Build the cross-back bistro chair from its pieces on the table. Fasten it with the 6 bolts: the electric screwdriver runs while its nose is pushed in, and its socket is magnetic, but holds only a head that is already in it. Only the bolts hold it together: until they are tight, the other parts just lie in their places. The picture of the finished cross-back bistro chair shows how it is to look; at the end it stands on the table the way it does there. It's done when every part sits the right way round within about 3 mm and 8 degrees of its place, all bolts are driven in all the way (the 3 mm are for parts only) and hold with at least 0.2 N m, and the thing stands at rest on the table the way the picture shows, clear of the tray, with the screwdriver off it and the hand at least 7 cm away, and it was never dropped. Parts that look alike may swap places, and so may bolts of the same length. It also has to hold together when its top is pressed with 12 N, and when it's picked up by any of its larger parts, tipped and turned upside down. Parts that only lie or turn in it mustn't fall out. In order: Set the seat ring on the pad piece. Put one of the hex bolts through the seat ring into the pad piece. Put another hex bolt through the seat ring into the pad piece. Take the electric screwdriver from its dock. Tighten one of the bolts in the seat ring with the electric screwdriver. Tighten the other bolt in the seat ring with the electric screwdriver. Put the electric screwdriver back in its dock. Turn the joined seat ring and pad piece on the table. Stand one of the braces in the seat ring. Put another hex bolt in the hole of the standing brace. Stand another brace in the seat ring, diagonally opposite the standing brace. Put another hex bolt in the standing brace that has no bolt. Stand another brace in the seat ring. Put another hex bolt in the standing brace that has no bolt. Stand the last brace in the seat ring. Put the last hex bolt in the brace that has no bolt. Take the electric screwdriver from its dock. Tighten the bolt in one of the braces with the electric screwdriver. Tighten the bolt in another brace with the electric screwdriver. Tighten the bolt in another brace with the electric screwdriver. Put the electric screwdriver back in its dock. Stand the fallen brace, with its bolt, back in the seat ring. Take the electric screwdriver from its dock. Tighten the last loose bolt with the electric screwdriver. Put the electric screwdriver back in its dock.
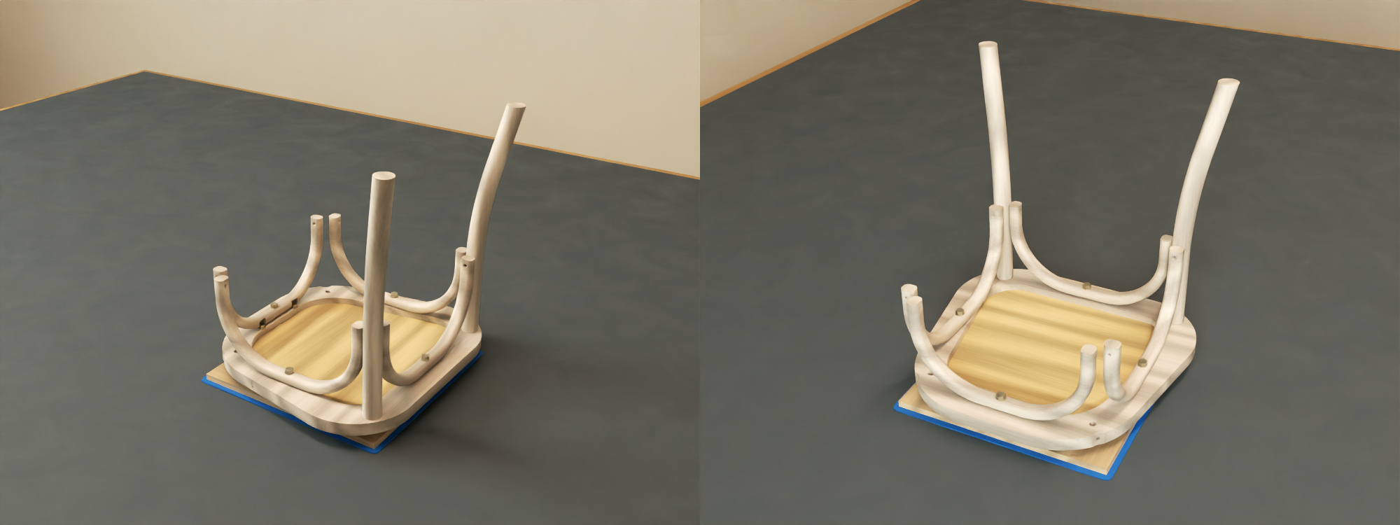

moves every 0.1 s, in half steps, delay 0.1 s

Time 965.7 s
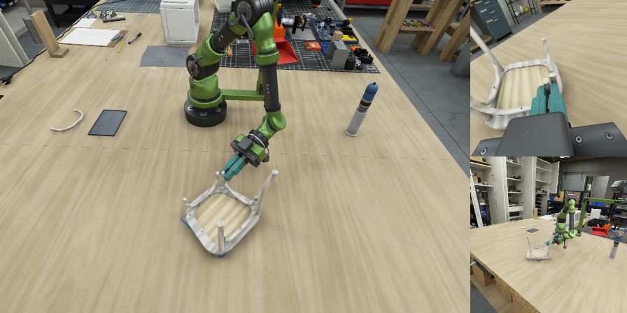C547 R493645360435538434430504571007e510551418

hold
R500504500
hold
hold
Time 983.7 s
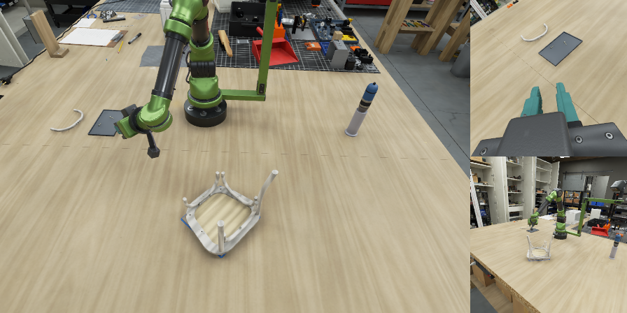C547 R415627394437559551565504576025e473540417

R437500570497538495500
R438500571497538495500e455504500
R443502571496538498500
R444508570496538498500
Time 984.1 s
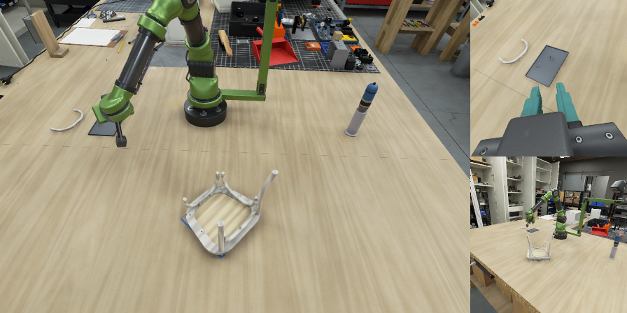C547 R402627409457562566584502554025e465540416

R444512565496538498500
R440522563496538498500
R437536558496536498500
R436554549496534498500
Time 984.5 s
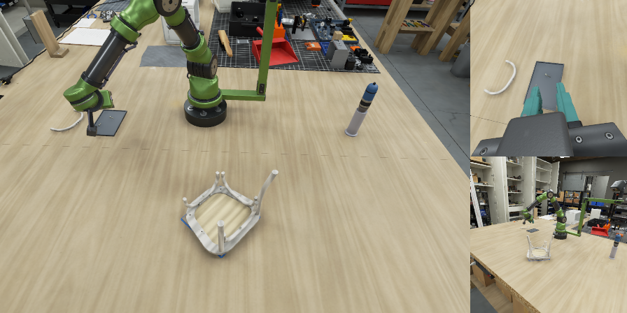C547 R389630423479564573596502527025e454545413

R438570536496530498500
R449574524496522498500
R465572512499514498500
R480558503500508500500
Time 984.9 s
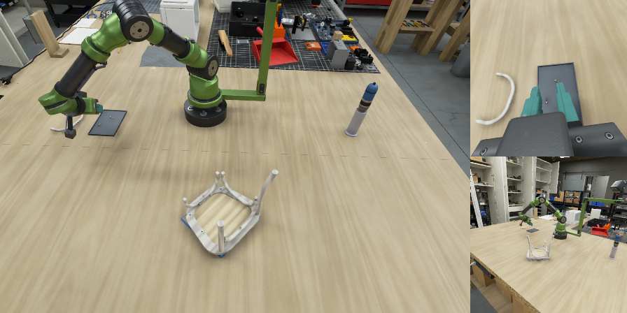C547 R376643432497566575600500504025e437558407

R493542500e477524498
R499526498
R500512500
R500504500
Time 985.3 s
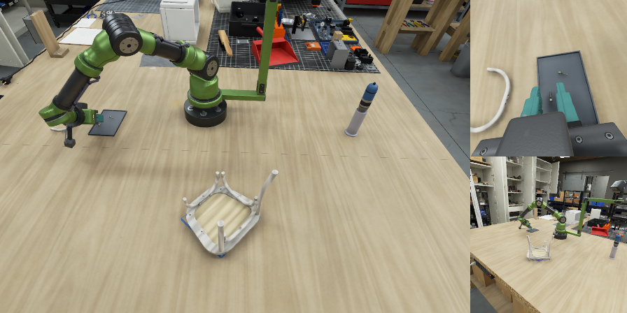C547 R374653433500566575600499500025e431565405

R500502500
hold
hold
hold
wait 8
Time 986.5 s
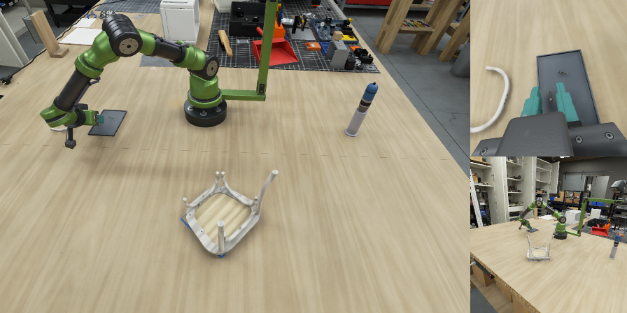C547 R374654433500566575600500500025e431565405

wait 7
R500500500500500500485
hold
hold
hold
hold
hold
hold
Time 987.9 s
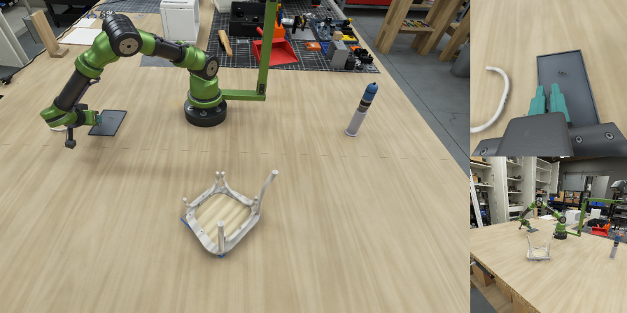C547 R374654433500566575600500500010e431565405

R501508502500502500500
R500516504499506498500
R499518503
R501516502
R501512502
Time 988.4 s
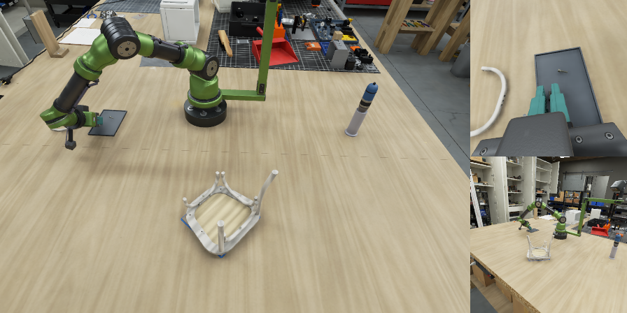C547 R374657433503567574600499498010e429567405

hold
R500502500
R500502500500500500489
hold
R500500500
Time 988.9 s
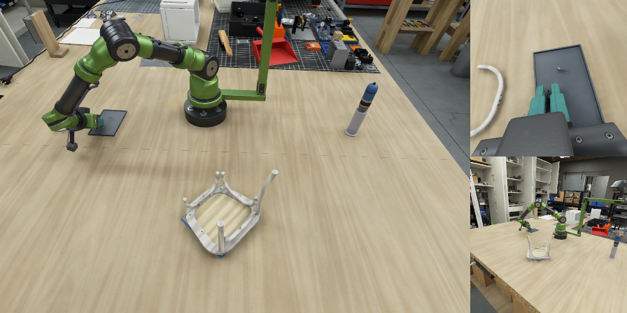C547 R374658433503567574600499498010e428568405

hold
hold
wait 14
R500496500
R500482500
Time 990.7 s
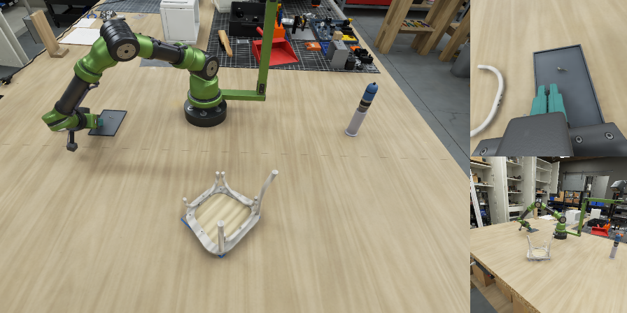C547 R374658433503567574600499498006e428568405

R502464499
R510440494497496499500
R522422486495492496500
R538418474492486491500
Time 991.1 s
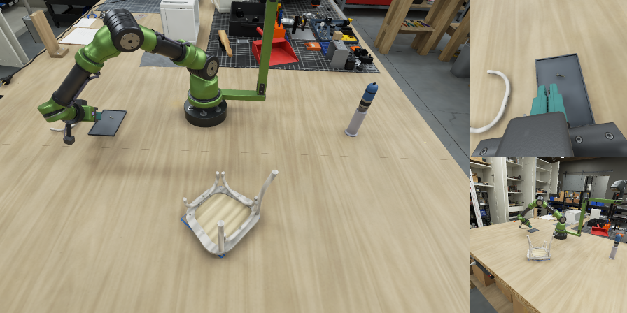C547 R375648432501568573600498500006e432562406

R551424464490482487500
R559436454488478484500
R561450450488474481500
R558464450487472480500
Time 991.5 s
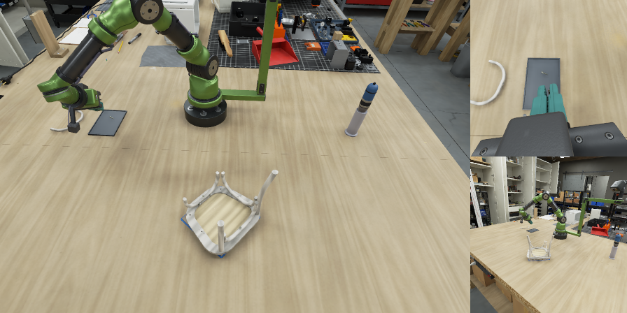C547 R386633424497574567598489516006e445548413

R556478446486472481500
R553488446486472481500
R553492446487472480500
R552496447487472480500
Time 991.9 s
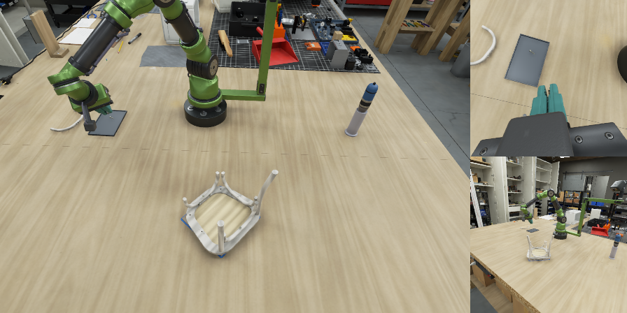C547 R399628412495581558590478538006e453541420

R550500448487470480500
R549502451487470480500
R550502452489472479500
R553502456489472479500
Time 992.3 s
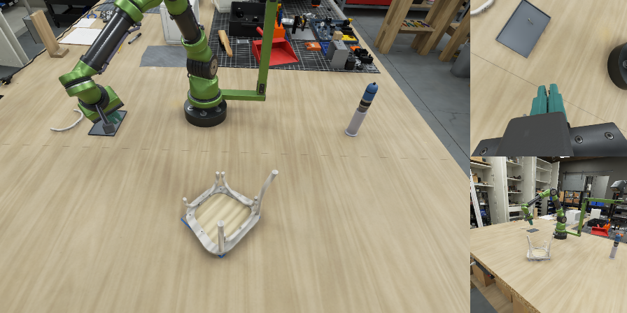C547 R410628401496587549575470559006e457539423

R554502457490470480500
R554502457490470480500
R554502457490470480500
R556502461490470480500
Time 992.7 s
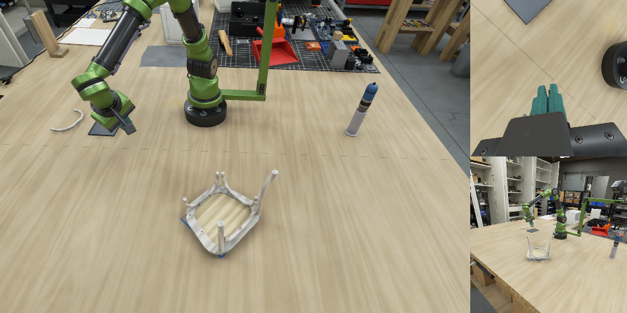C547 R421628392499591542554465576006e459538424

R557500462491470477500
R558500464491470477500
R558500464492470479500
R561500465492472479500
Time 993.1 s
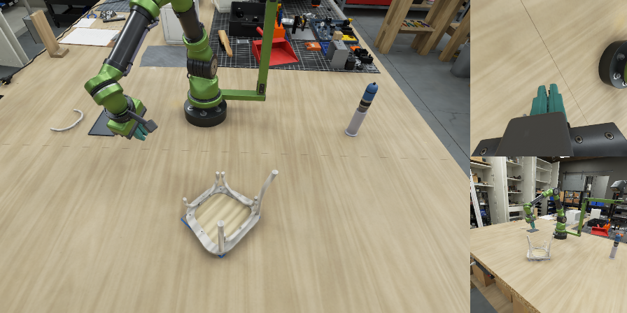C547 R434629384504593536529464589006e461537424

R563500465494472478500
R566500466494470478500
R568500465494470478500
R571500466494470478500e497506488
